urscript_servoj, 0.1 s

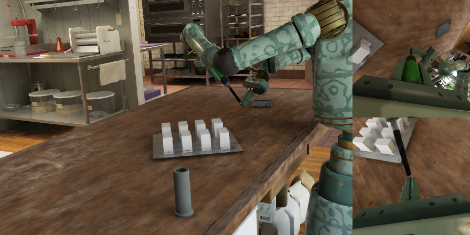R joints 59 42 -82 115 56 -49 -148, 455 -34 84, 36 61 -71, 87 -50 0, 2. L joints 73 22 -52 77 136 -121 -103, 513 65 223, -29 -51 -81, -17 -80 57, 34. Torso joints 306. Base. Camera -202 1546 476, 52 -82 -25, -85 -52 -7
servoj([1.0349, 0.7253, -1.4237, 2.0089, 0.9754, -0.8583, -2.5902]) # right
rq_move(251) # right
servoj([1.2733, 0.3854, -0.9139, 1.3450, 2.3786, -2.1146, -1.7981]) # left
rq_move(176) # left
set_torso([0.306])
set_base([0.000, 0.000, 0.0000])

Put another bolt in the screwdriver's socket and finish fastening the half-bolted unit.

rq_move(255) # right
servoj([1.2714, 0.3822, -0.9135, 1.3446, 2.3749, -2.1115, -1.7987]) # left
rq_move(253) # left
